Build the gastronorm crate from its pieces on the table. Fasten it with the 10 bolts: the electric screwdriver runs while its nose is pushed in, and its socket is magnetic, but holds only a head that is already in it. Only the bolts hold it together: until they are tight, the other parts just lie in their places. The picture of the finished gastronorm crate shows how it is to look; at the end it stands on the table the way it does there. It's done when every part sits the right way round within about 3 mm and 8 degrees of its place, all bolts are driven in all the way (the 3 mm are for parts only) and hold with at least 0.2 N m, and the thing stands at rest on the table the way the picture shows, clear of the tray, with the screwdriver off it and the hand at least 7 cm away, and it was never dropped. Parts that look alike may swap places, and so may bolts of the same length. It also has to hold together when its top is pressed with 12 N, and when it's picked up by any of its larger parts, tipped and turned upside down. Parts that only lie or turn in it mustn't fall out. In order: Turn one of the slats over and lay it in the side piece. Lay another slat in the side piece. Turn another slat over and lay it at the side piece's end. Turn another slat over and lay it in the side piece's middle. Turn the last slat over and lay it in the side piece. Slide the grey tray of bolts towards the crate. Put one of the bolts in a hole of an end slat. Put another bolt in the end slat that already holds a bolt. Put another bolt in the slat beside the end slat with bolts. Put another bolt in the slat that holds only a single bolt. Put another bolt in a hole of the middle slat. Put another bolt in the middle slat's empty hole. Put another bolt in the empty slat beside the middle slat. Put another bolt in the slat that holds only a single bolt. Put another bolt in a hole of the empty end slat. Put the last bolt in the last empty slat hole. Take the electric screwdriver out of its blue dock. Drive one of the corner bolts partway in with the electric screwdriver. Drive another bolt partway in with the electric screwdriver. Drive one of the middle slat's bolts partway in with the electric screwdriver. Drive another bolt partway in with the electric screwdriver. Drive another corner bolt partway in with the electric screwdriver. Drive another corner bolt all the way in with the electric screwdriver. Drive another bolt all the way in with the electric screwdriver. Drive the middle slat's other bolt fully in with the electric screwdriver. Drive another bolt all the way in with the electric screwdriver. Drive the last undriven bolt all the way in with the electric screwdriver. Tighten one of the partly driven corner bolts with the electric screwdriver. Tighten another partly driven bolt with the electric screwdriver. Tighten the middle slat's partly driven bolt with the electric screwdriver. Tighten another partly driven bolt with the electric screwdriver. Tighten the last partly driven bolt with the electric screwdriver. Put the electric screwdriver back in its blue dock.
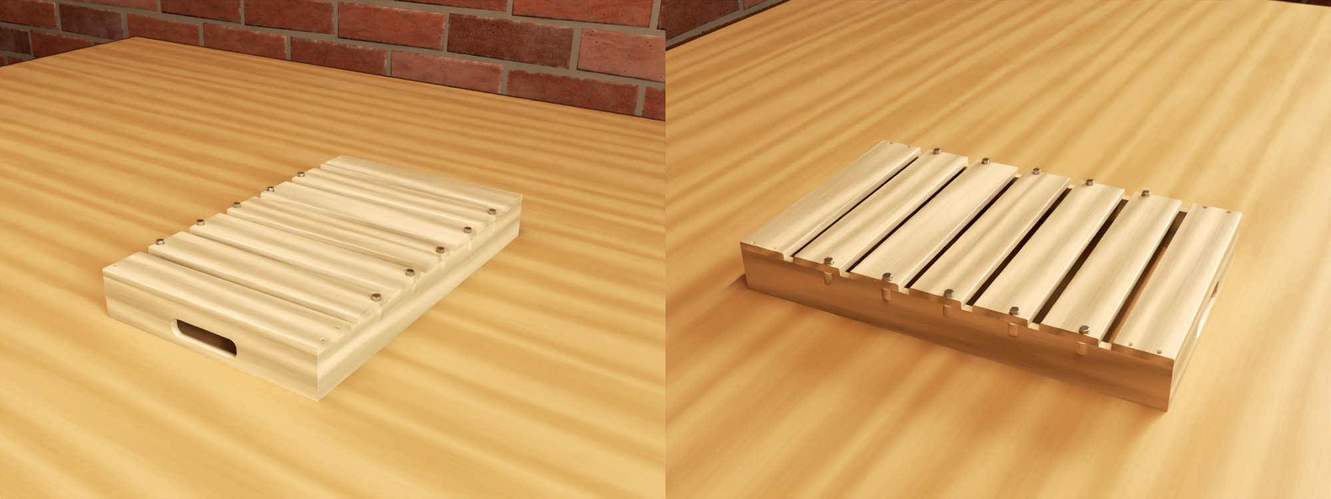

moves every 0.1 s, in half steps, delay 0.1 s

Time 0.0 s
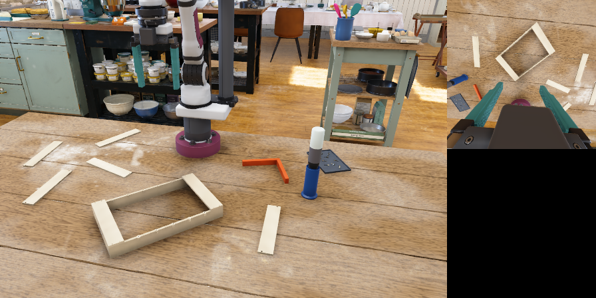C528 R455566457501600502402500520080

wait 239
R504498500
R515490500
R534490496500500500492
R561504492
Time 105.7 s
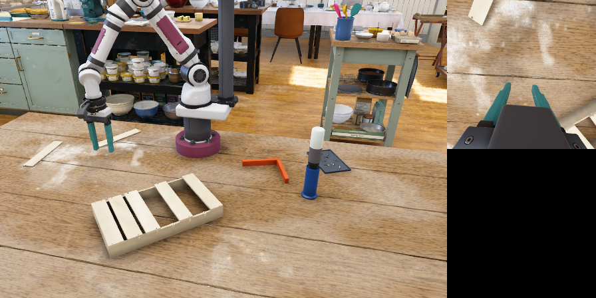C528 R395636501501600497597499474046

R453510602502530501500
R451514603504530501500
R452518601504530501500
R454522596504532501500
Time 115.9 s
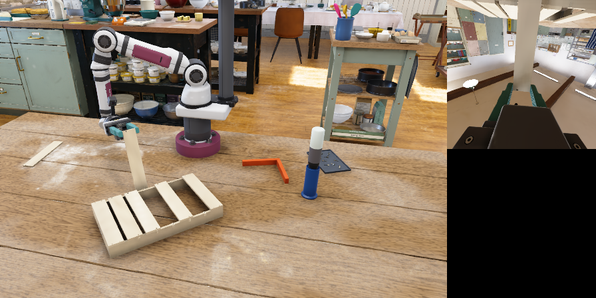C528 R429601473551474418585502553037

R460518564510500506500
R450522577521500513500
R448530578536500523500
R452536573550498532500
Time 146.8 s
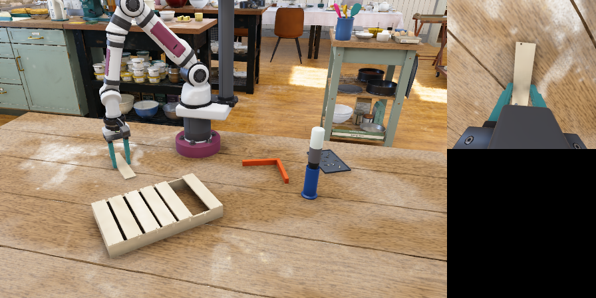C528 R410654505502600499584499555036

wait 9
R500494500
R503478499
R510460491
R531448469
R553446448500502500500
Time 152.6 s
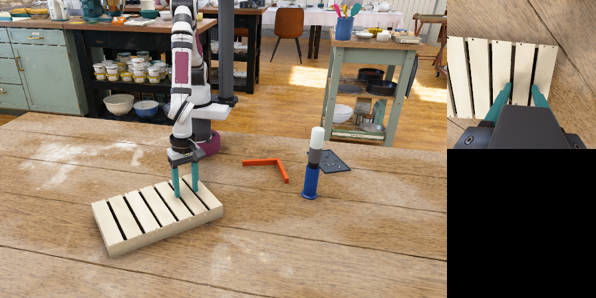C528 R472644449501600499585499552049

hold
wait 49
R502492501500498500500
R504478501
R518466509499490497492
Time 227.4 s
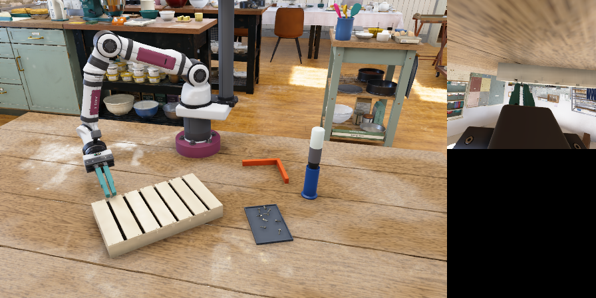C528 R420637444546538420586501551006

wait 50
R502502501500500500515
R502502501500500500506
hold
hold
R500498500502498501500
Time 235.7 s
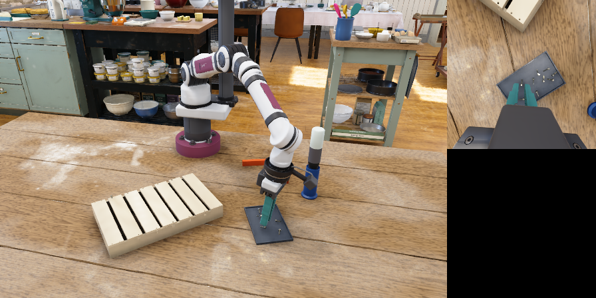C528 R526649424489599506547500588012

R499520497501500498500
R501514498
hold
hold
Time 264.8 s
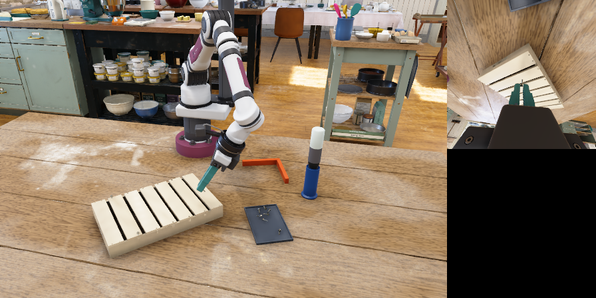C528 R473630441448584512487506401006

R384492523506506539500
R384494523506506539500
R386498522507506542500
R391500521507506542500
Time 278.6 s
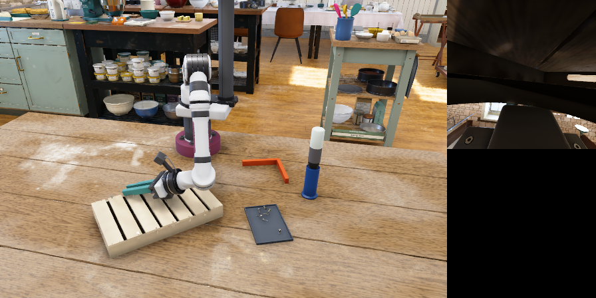C528 R422638452410533527473504404012

R517472496491508494500
R544470487477522487500
R571472478467532480500
R589478475463536479500
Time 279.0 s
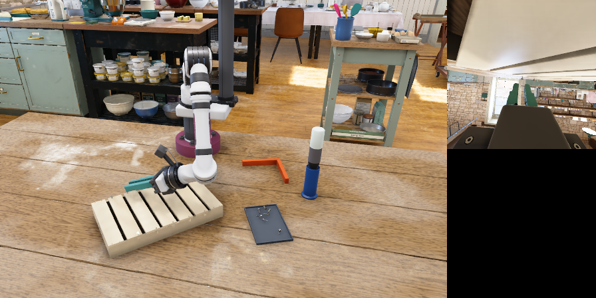C528 R426633451413539530467499406012

R598484474466536478503
R603492474466536478500
R605498475466536478500
R606500475468534479495
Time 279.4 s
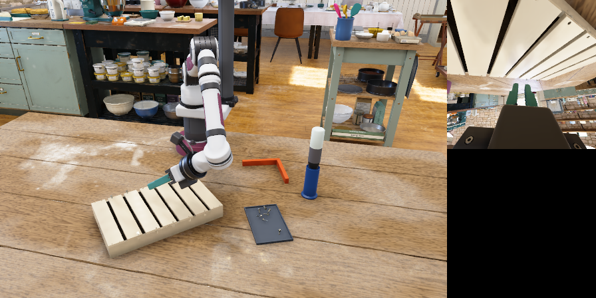C528 R446630447429560537444483419015

R607500473468532479500
R604502470467532480500
R605504468469532479500
R605506468469532479500
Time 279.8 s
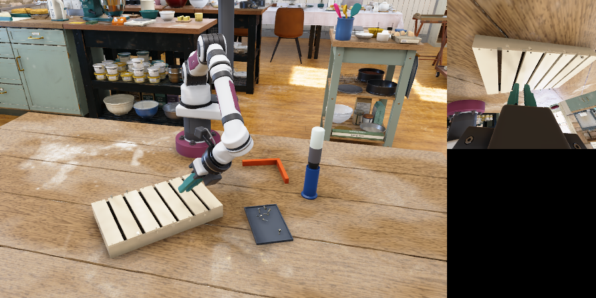C528 R468631442446577535424475440010

R604508470468532479500
R604512470468532479500
R606516471468532479500
R607518469468532479500
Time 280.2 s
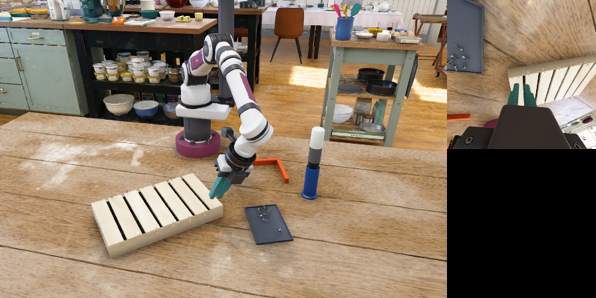C528 R490633437464589527410475464010

R608520467466532478500
R607526469464532477500
R602530471464534477500
R594536475465536475500
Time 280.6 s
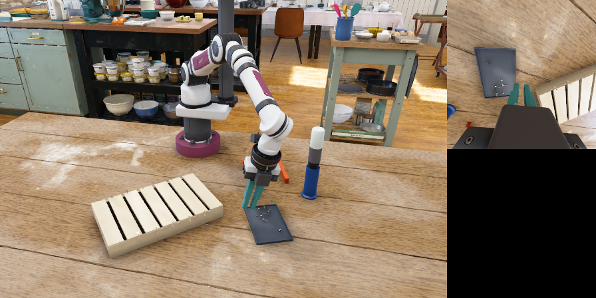C528 R512639431481598511402482490010

R578540477466532476500
R558542484473524481500
R536540491483514489500
R517534496491506494500
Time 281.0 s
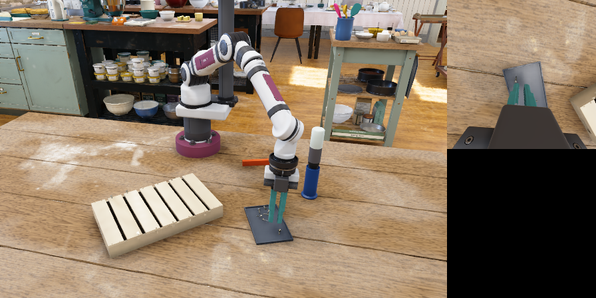C528 R529647426495600492401496514010

R506526500
R502516501
R502510501
hold
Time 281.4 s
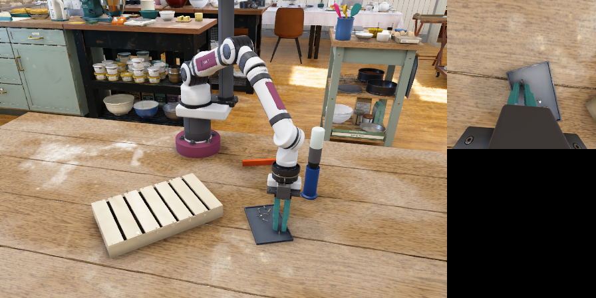C528 R531653426497599488401499517010

hold
hold
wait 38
R500502500500500500503
R500502500500500500503
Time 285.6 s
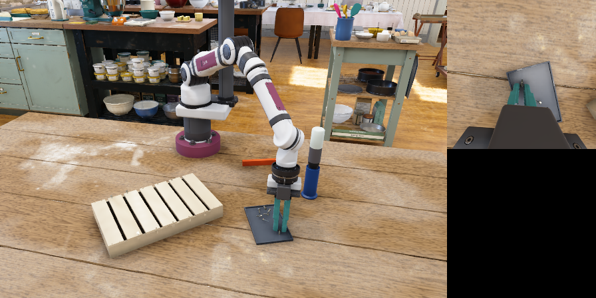C528 R532653426497599488401499517010

R500502500500500500490
hold
hold
hold
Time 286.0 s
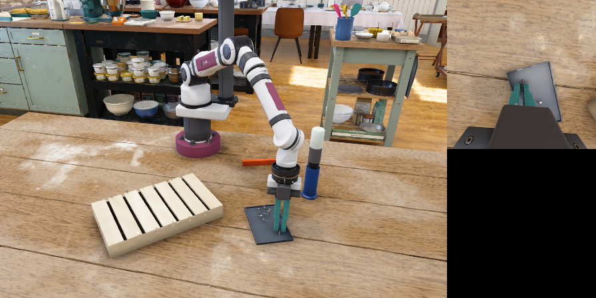C528 R532653426497599488401499517006

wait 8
R499498502
R497482501501502498500
R492464499505508493500
R471448497512522481500
R449442493519534469500
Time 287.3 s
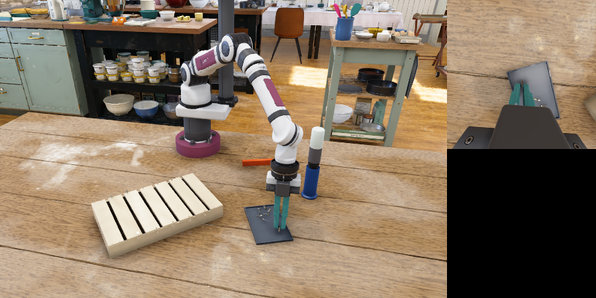C528 R531650426499599489402501519006

R430446492524542460500
R418454491528544457500
R410462493528546457500
R406470493525546458500
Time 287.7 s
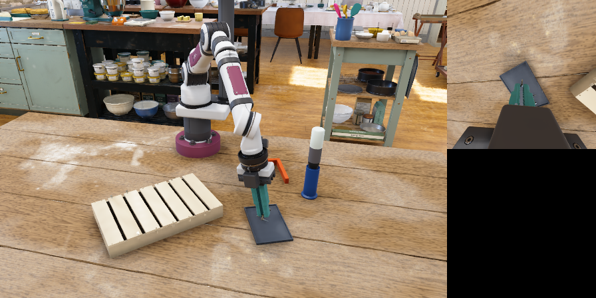C528 R520638425523597501414520546006

R402478492524544460500
R400482491524542460500
R400484491525544458500
R403486490525544458500
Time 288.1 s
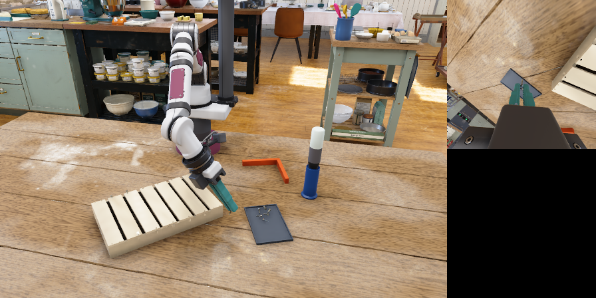C528 R501632423552585505441532575006

R405492490524544460500
R405498490524544460500
R405502490525546458500
R405504490525546458500
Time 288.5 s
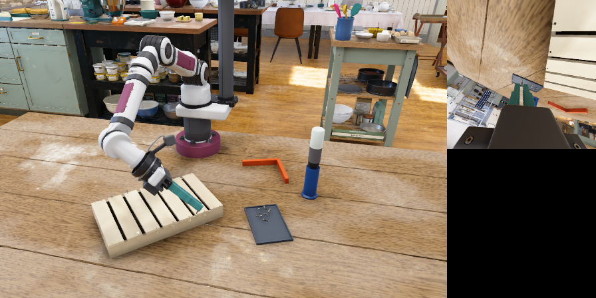C528 R482628420576565498478529593006

R409510490525546458500
R421516493524544460500
R440522494520538465500
R462526494514528475500
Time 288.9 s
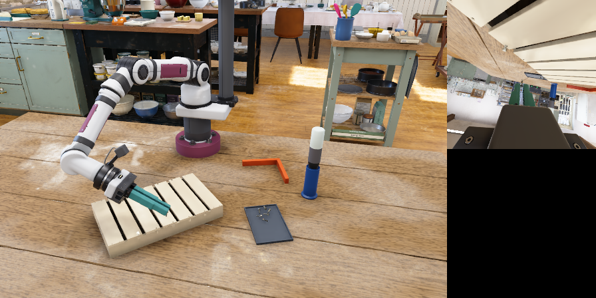C528 R464628417589542481516512598006

R483526495507514488500
R494524498
R500520500
R500514500
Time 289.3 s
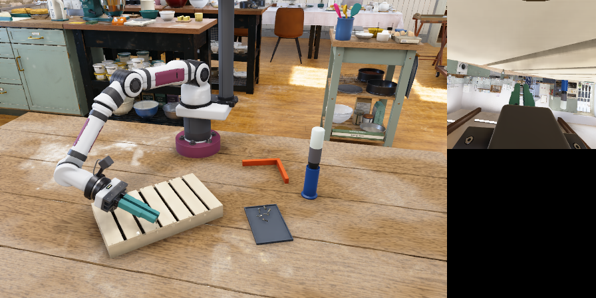C528 R458633415590533472529504596006

hold
hold
hold
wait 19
R501504498
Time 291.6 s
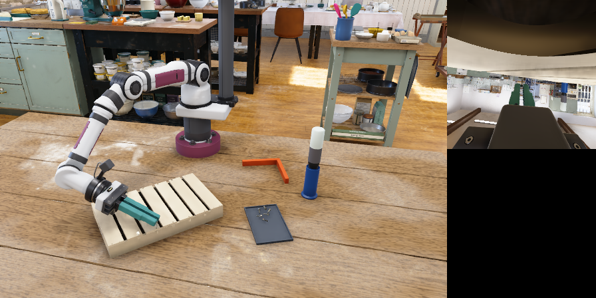C528 R458634415590533472529504596006

R499508497
R498510499
R500508500
R500504500500502500500
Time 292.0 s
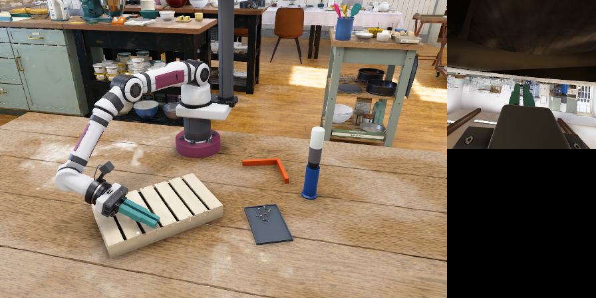C528 R458636415590533472529504596006

R500502500
hold
hold
hold
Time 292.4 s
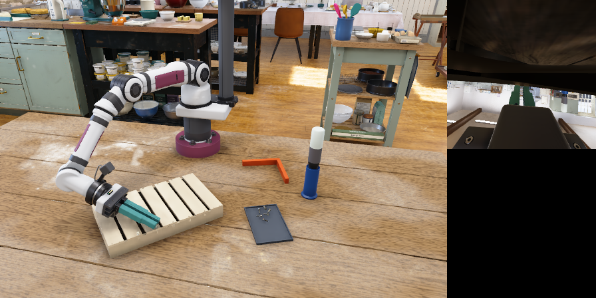C528 R458636415590533471529504596006

hold
hold
hold
R500504500
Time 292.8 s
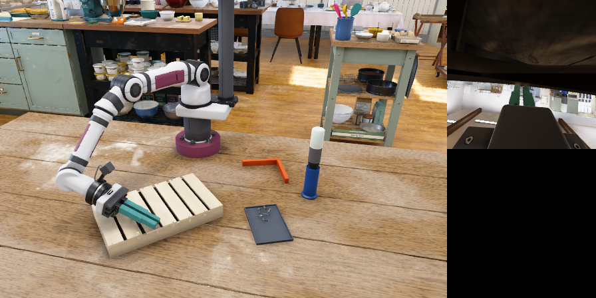C528 R458636415590533471529504596006

R500506500
R499508497
R499506497
R498504499
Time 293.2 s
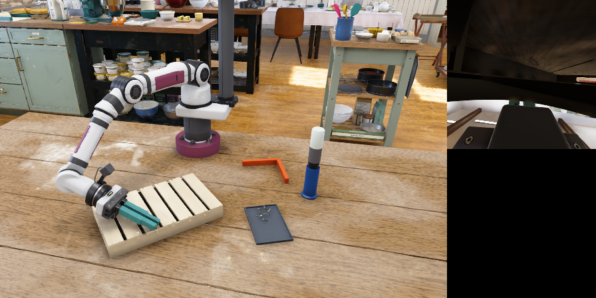C528 R458637415590533471529504596006

R498504499
R500504500
R503502499
hold
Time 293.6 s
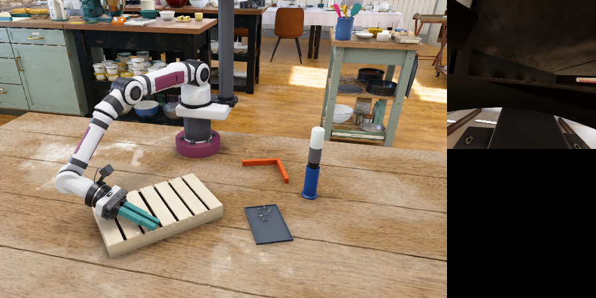C528 R458638415590533471529504596006

R504502501
R502502501
R499502502
R500502500
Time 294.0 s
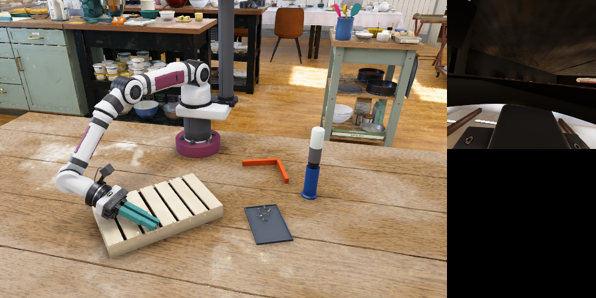C528 R458638415590533471529504595006

hold
R503502499
hold
hold
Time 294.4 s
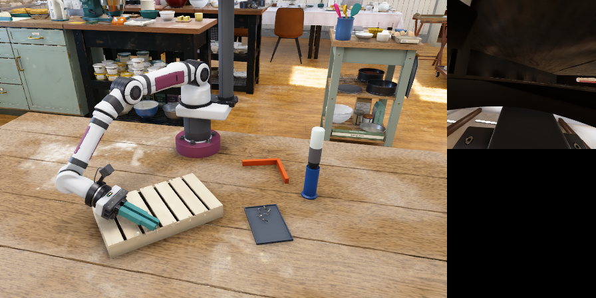C528 R458638415590533471529504596006

hold
hold
hold
hold
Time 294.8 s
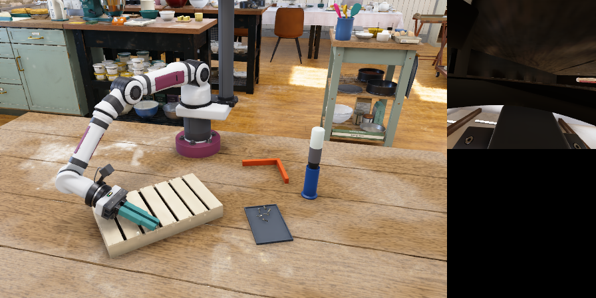C528 R458638415590533471529504596006

hold
hold
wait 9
R502500501
hold
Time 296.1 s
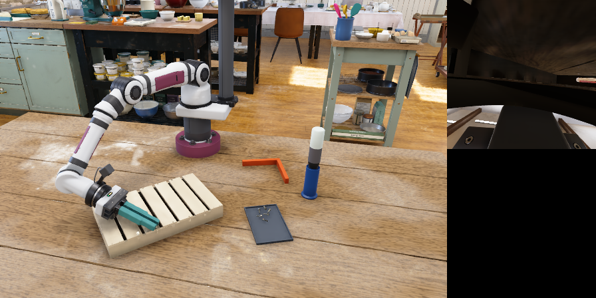C528 R458638415590533471529504596006

R503500499
R503502499
R504502500
hold
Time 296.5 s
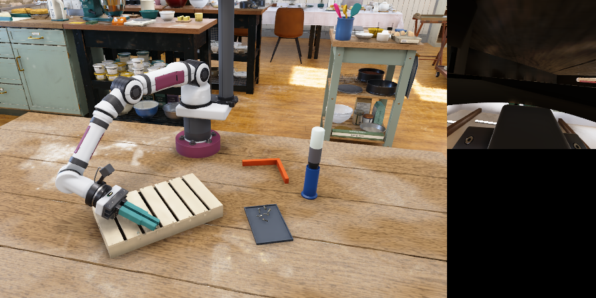C528 R458637415590533471529504596006

R502502501
hold
hold
R500502500
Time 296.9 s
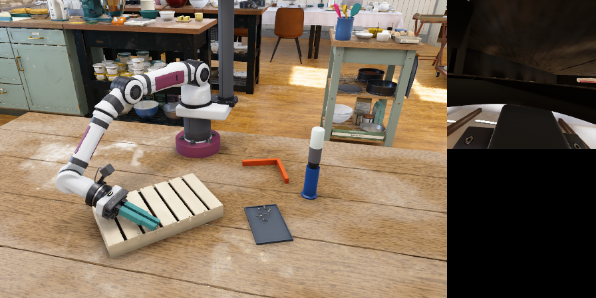C528 R458637415590533471529504595006

R501502498
hold
hold
hold
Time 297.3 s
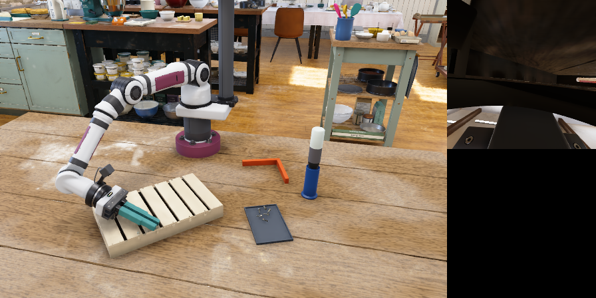C528 R458638415590533471529503596006

hold
R502502501
hold
hold
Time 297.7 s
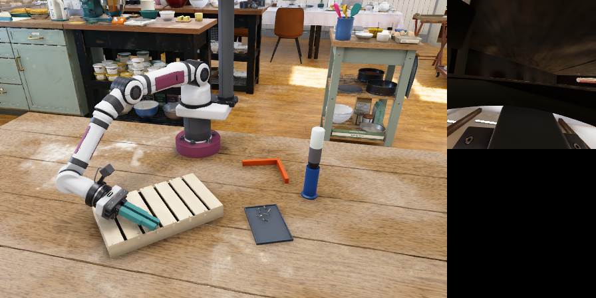C528 R458638415590533471530504595006

hold
hold
hold
hold
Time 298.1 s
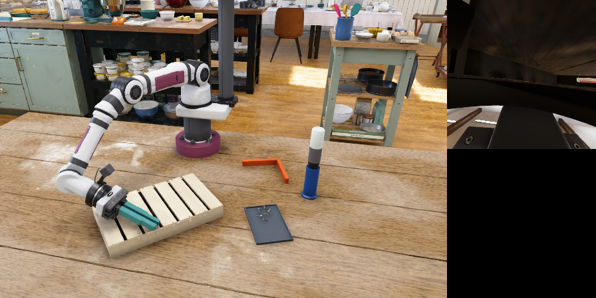C528 R458638415590533471529504595006

hold
hold
hold
hold
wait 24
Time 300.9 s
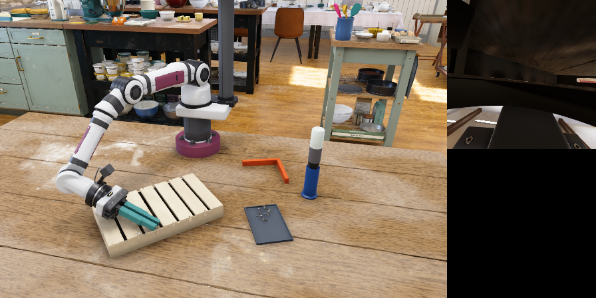C528 R458638415590533471529504595006

hold
R502502501502498501515
R502502501502498501506
R502502501500500500500
R501500498
hold
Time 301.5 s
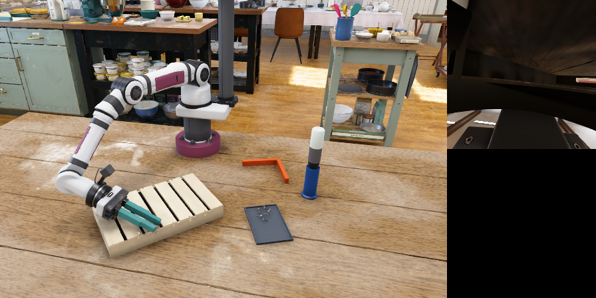C528 R458638415590533472529503596012

R500490500500498500500
R503476503499496502500
R514472508491486512500
R529474514482470525500
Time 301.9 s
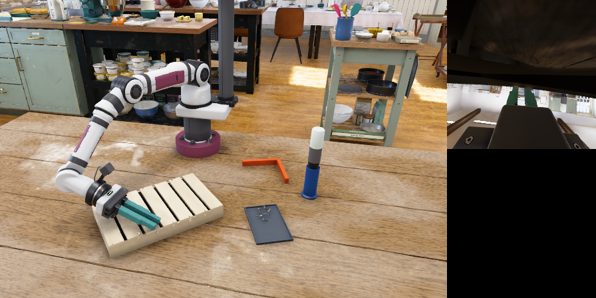C528 R458636415590534472528504596012

R544480519474458533500
R557484525471454536503
R566490530470452538500
R570492534472452538500
